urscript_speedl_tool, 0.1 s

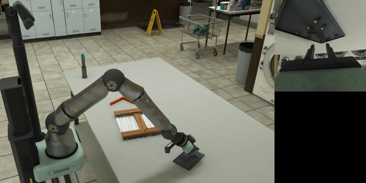R 315 885 1064, 73 67 14, -20 0 98, 39. Base. Camera 919, 0 45 89, 100 0 0

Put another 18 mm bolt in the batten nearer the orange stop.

speedl(in_tool([0.000, 0.000, 0.000, 0.00, 0.00, 0.00]), a=5)
rq_move(231)
set_base([0.000, 0.000, 0.00])
